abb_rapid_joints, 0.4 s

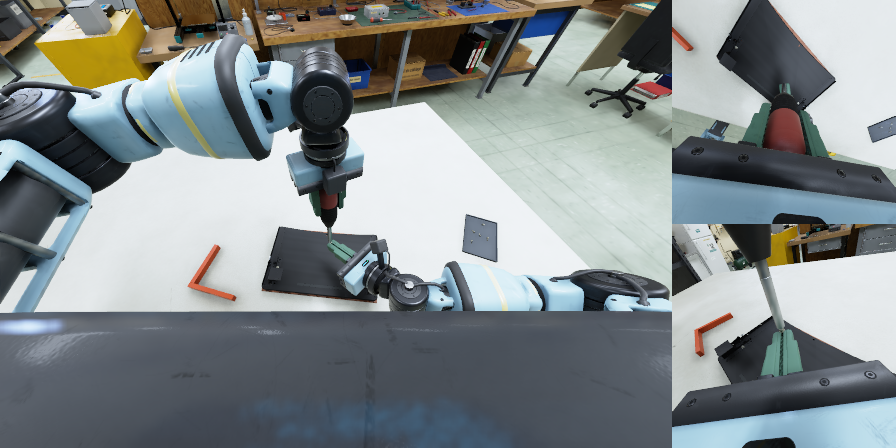R joints 65 39 -95 121 -33 -42 -95, 414 5 874, 68 68 -28, 71 -71 0, 2. L joints 110 16 -84 102 92 -95 110, 424 15 1025, -2 -1 -100, 40 -91 0, 36. Torso joints 459. Base. Head 0 56. Camera 152 0 1364, 56 0 -83, 0 -100 0
T_ROB_R: MoveAbsJ [65.3,38.5,-95.5,120.9,-33.3,-42.5,-94.7], vmax, fine, tool0;
T_ROB_R: g_MoveTo 1.6;
T_ROB_L: MoveAbsJ [110.0,16.5,-84.1,102.0,92.0,-95.5,109.7], vmax, fine, tool0;
T_ROB_L: g_MoveTo 36.2;
Set_torso [459.2];
Set_base [0.0,0.0,0.0];
Set_head [-0.1,56.0];

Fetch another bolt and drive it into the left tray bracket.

T_ROB_R: MoveAbsJ [65.2,38.5,-95.5,120.8,-33.4,-42.4,-94.6], vmax, fine, tool0;
T_ROB_R: g_MoveTo 0.0;
T_ROB_L: MoveAbsJ [109.9,16.2,-84.5,101.6,92.0,-95.2,98.9], vmax, fine, tool0;
T_ROB_L: g_MoveTo 0.2;
Set_base [-0.2,0.2,0.0];
